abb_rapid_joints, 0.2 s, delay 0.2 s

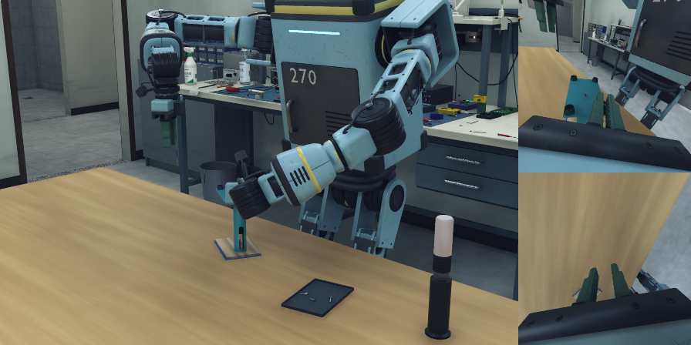R joints 109 62 -113 122 87 -76 -61, 366 -289 231, 0 0 -100, -86 -50 0, 24. L joints 73 22 -97 59 -25 88 -117, 378 45 170, -69 -70 -19, -71 70 -1, 6. Torso joints 512. Base. Camera 1469 1200 650, -67 -69 -27, -72 70 -1
T_ROB_R: MoveAbsJ [109.2,61.6,-112.6,122.0,87.0,-76.1,-60.5], vmax, fine, tool0;
T_ROB_R: g_MoveTo 24.1;
T_ROB_L: MoveAbsJ [73.1,21.8,-96.8,58.7,-24.9,88.0,-116.7], vmax, fine, tool0;
T_ROB_L: g_MoveTo 6.1;
Set_torso [511.5];
Set_base [0.0,0.0,0.0];

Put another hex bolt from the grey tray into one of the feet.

T_ROB_L: MoveAbsJ [72.8,21.4,-96.8,57.8,-25.1,88.4,-117.1], vmax, fine, tool0;
T_ROB_L: g_MoveTo 0.0;
Set_base [-0.1,0.1,0.0];
